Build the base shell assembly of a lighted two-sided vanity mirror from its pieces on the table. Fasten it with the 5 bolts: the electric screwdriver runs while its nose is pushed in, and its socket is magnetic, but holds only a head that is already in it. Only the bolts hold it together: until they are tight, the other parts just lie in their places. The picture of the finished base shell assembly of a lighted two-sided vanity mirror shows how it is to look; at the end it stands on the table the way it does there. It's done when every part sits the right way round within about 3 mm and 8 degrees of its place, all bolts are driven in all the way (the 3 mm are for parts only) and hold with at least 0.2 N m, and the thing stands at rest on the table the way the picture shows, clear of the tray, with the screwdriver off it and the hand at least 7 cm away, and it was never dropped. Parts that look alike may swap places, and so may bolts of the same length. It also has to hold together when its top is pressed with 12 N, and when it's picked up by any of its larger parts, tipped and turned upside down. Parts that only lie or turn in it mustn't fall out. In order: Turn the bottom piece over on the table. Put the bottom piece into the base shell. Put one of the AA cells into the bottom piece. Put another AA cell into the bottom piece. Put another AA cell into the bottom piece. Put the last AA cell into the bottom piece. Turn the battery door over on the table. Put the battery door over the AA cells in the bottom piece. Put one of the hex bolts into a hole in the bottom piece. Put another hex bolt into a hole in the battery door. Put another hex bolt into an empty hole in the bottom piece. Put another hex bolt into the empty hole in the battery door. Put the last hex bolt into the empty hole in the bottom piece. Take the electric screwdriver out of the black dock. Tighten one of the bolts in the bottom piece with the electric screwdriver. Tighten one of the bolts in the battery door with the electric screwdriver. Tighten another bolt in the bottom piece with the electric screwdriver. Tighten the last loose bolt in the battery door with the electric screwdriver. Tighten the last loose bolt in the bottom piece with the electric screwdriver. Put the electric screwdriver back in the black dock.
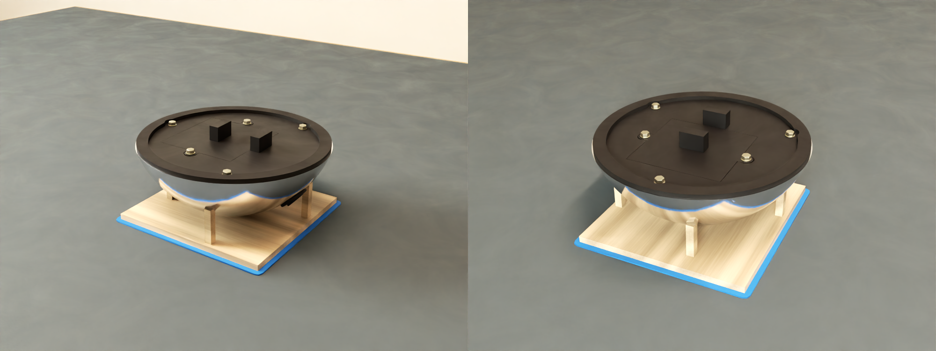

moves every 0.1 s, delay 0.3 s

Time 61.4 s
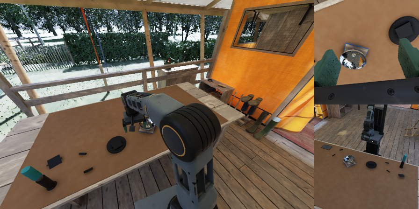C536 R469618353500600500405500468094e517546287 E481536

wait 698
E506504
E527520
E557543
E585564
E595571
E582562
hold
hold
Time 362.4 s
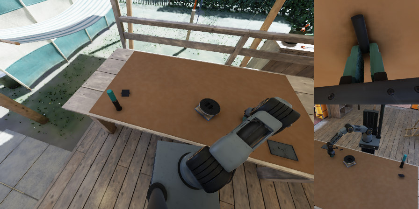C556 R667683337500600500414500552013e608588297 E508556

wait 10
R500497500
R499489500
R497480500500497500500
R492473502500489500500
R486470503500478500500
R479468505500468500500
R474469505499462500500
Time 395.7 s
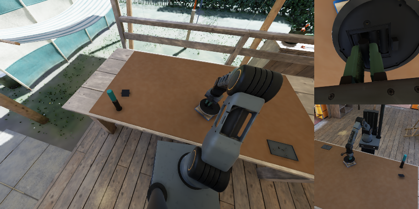C556 R597664363499600500562500421013e570558305 E508556

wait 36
R500501500499500501500
R499504500497500503500
R499506500496500505500
R500506499496499505500
R500505499
R500505499499500501500
R500505500
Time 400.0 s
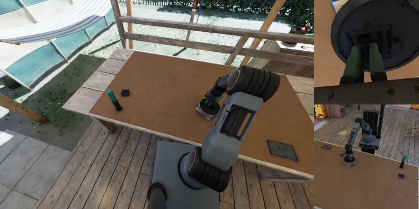C556 R596666362494600495562500421013e571560307 E508556

R501504501
R501503501501500499500
R500502500502500497500
R500502500503500496500
R500502500504500495500
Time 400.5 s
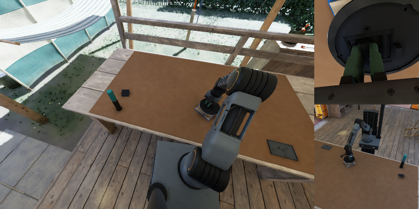C556 R597668363493600495562500421013e572562308 E508556

R500501500503500496500
hold
hold
hold
hold
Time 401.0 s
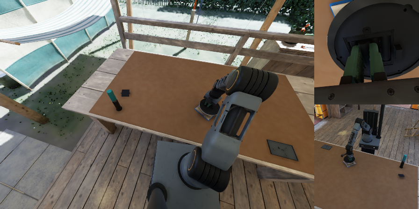C556 R597669363500600500562500421013e571560307 E508556

hold
hold
R500500500500500500514
R500500500500500500506
hold
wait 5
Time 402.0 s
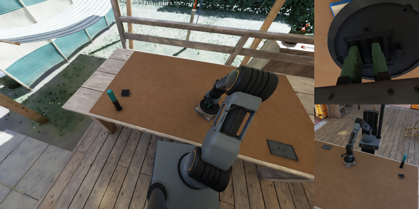C556 R597669363500600500562500421019e571560307 E508556

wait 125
R501495500
R502489500500500500540
R510485502500500501540
R522484504499500502540
R534487507497500504540
R541492508496500505540
R543496508496500505540
R540497507497500504540
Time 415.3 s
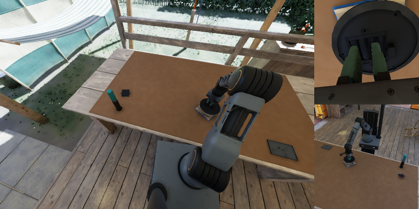C556 R603663364498600499562500421026e574561306 E508556

R534497506497500503540
R527497506498500502537
R520498505499500502500
R514499503499500501500
R508500501
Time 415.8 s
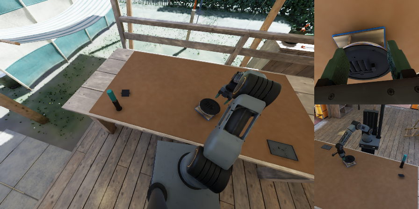C556 R623660368490599492562500421071e585573310 E508556

hold
hold
hold
hold
hold
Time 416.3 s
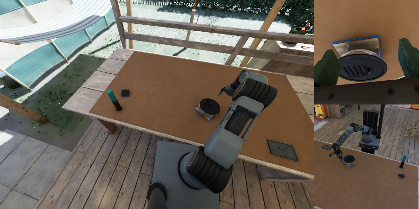C556 R628660369489599491562500421094e587576311 E508556

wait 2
R498499501 B495500505
R494499504500499500500 B485500515
R486499508500497500500 B473499526
R481499510500496500500 B463499534
R480500511500496500500 B454499540
R481500510500496500500 B446498549
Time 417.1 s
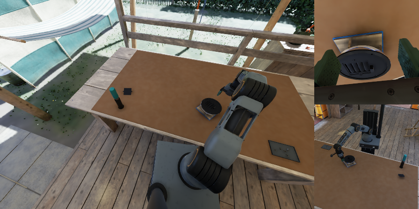C556 R625660370489599491563500423094e586576311 E508556

R480499510501496500500 B439497559
R479499510501496500500 B435497565
R483499508500496500500 B432496567
R488500505 B430496570
R491500504500498500500 B431496570
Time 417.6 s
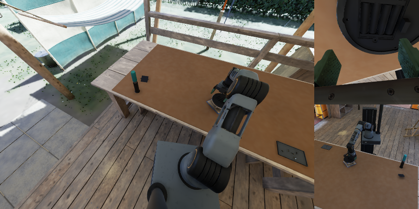C556 R615660376490599490569500427094e581575314 E508556

R497500502 B433496566
R503500499500500500500 B438496563
R508500496500502500500 B444497556
R514501495500503501500 B451498547
R518500492500503501500 B461498538
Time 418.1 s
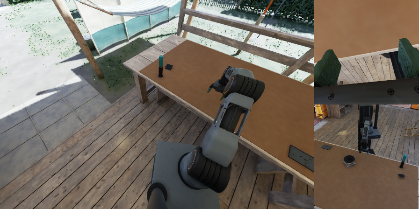C556 R611660378490599490571500430094e579575316 E508556

R520500491500504500500 B471499529
R521501490500504500500 B481499519
R524501488500505500500
R523501488500505500500 B503500503
R516501491 B512500505
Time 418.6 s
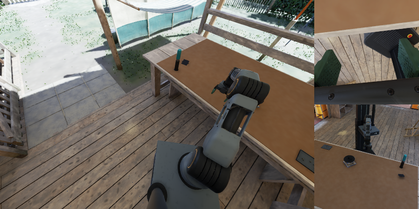C556 R620660374489599491566500425094e584576314 E508556

R505500497 B520500511
R497500503 B529500515
R493501505500499500500 B537500518
R492501505500498500500 B544501521
R494500504 B551501522
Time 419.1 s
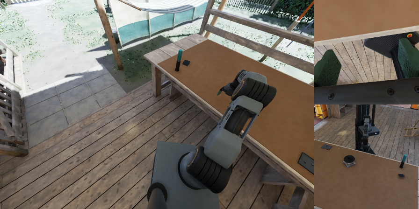C556 R626660370488599491563501422094e586576312 E508556

R495499504 B557502523
B562502523
R497500502500499500500 B567502525
B571502524
B573502525
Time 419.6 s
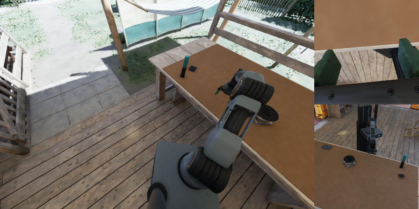C556 R623660372488599491564501424094e585576312 E508556

R499500501 B573502525
B575502525
B575502525
B572502523
R501499498 B569502522
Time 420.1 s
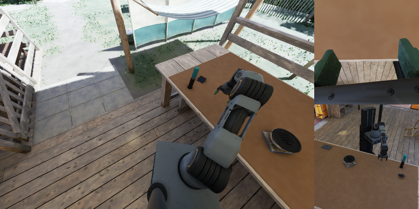C556 R622660372489599491565501424094e585576313 E508556

R502500498 B566502521
R502500498 B561502519
R503500498500501500500 B556502517
R504500497 B550501515
R505500496500501500500 B543501512
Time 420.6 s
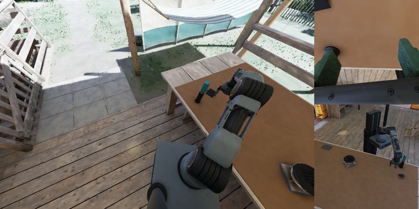C556 R623660372489599491565501424094e585576312 E508556

R505499496500501500500 B535501510
R503499497500501500500 B527501508
R504499496500501500500 B519501505
R506500496500502500500 B510501502
R506500495
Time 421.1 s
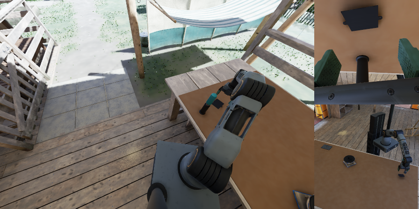C556 R625660371489599491564500423094e586576312 E508556

R504500496
R502500498
hold
hold
hold
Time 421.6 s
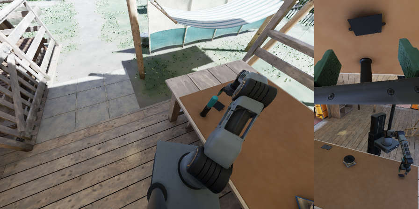C556 R627660369488599491562500422094e587576311 E508556

hold
hold
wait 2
B500500500
hold
hold
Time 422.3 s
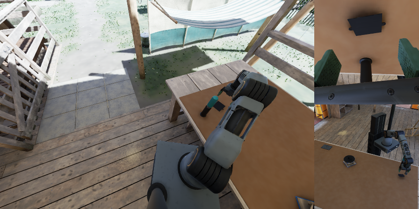C556 R627660369488599491562500422094e587576311 E508556

E488500
E463500
E430500
E397500
E370500
E351500
E342500
E345500
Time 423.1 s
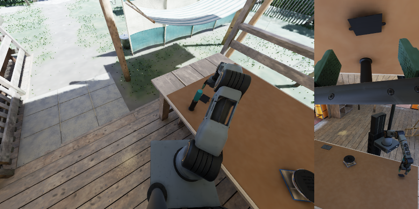C556 R582660400491599488582500443094e560576332 E491556

E359500
E382500
E414500
E449500
hold
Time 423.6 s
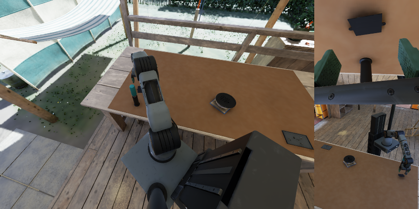C556 R439660408502599486598500518094e471576345 E446556

hold
hold
hold
hold
hold
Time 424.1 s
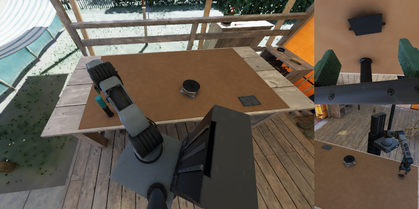C556 R399660388506599487591500541094e445576334 E432556

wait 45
R500503499
R500509497
R499514495
R499518494500499500500
R499517494
R499513496
R499507498
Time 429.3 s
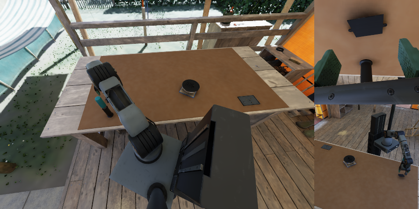C556 R399664387506599487591500541094e444577335 E432556

hold
hold
hold
hold
hold
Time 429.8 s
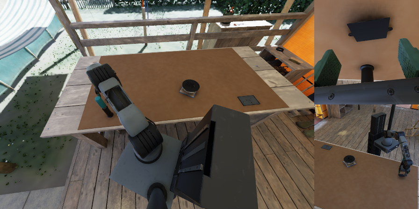C556 R398669385506599487591500542094e443578335 E432556

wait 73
R501502500497500499500
R502506500493501496500
R503511500488502494500
R504514500484502493500
R504514501484501493500
R503514501485501494500
R502515499488501495500
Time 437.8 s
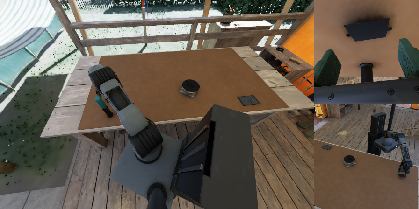C556 R399672385511596474592500540094e442590339 E432556

R502516499
R501514499
R500508500
R500505500
R499504500
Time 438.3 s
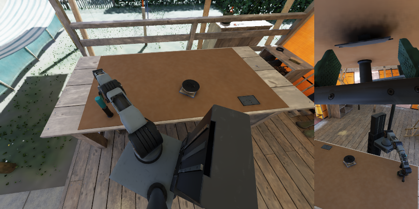C556 R401679385519588456592500539094e441609343 E432556

hold
hold
R500500501
R500500500500500500497
hold
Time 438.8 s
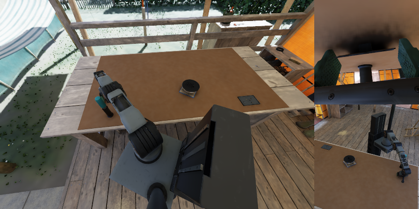C556 R400682385519588456592500539094e441611343 E432556

R500500500
hold
R500500500500500500497
hold
R500500500500500500497
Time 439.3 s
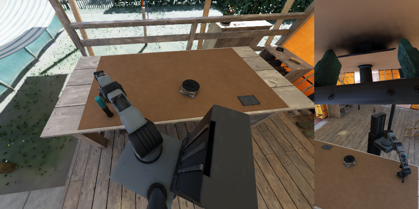C556 R400682385519588456592500539091e441611343 E432556

hold
R501500500500500500497
hold
R500500500
hold
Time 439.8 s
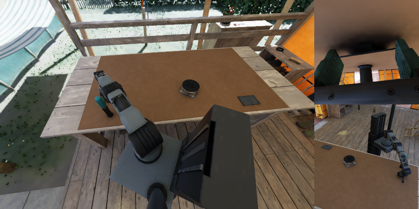C556 R400682385519588456592500539085e441611343 E432556

hold
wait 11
R500495500
R500487500
R500481500500501500500
R499480500499504500500
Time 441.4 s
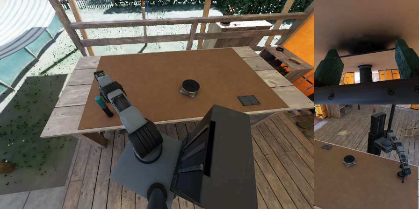C556 R400682385519588456592500539085e441611343 E432556

R498485500498511500500
R497492500496519501500
R497498499495523500500
R498500499494525499500
R498500498494525498500
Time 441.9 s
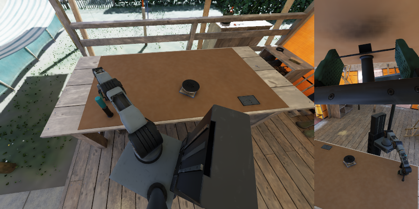C556 R400673385514587453596501529085e442605344 E432556

R498499499493525498500
R497499499492524498500
R497499499492524497500
R498499499492524496500
R498499500491523496500
